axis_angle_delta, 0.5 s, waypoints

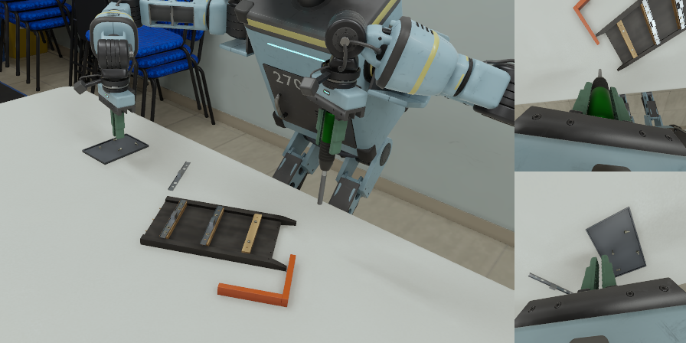R 473 -316 832, 0 0 -100, -22 -98 0, 7. L 431 269 1012, 0 0 -100, -33 -94 0, 31. Base. Camera 1243 708 1461, -70 -51 -50, -63 77 8

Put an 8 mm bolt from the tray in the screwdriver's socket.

right position: -0.7 -2.5 -2.7; rotation: -0.22 0.03 -0.98 2.6; gripper: 0.9
left position: 0.0 0.0 0.1; rotation: 0.75 -0.66 0.01 0.1; gripper: 0.0
base: 0.0 0.0 0.0
